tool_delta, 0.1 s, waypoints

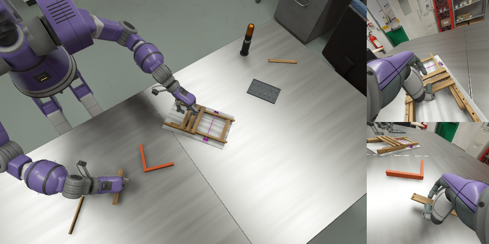R -304 1080 275, 3 94 34, 100 1 -10, 6, tips 17 32 106, 18 62 107, 6 45 64, -10 43 57. L -11 1037 564, 9 94 -32, -91 21 36, 15, tips 17 -25 106, 17 -68 107, 6 -44 74, -10 -40 66. Base. Camera 1100, -3 89 45, 100 3 0

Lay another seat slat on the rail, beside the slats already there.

R508501481500499499494t500508496i501493496m500500500r500500500 L518504493495506496501t500500500m500500500r499500500 B500500500
